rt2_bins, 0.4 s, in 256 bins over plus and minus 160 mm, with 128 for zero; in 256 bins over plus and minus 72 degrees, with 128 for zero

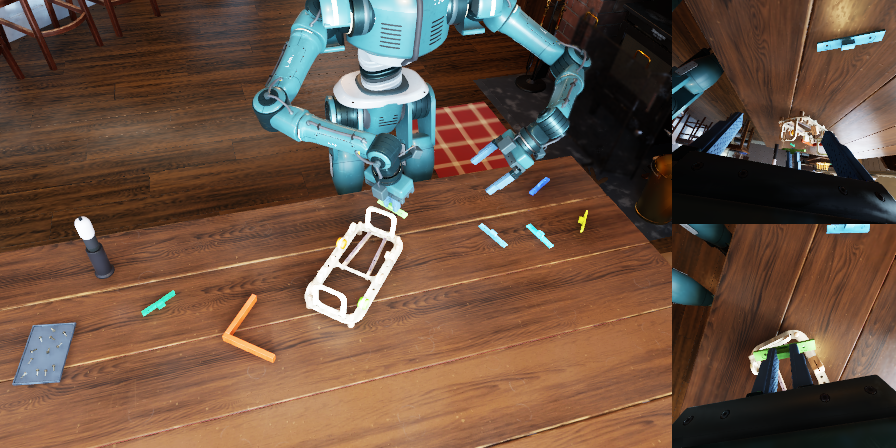R 477 -160 157, -15 24 -96, 84 54 1, 17. L 438 110 163, -9 -67 -73, 99 -14 0, 110. Base. Camera 1345 -575 1074, -66 21 -72, 27 96 2

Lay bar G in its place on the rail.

0 147 89 125 109 115 149 255 150 196 106 148 125 111 1 128 128 128
